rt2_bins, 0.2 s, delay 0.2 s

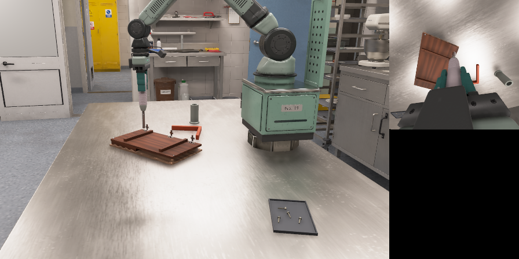R 496 -153 208, -2 0 -100, -24 -97 0, 32. Camera 513 1210 443, -16 -94 -29, -99 16 0

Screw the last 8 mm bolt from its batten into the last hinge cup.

0 127 128 126 128 128 128 254
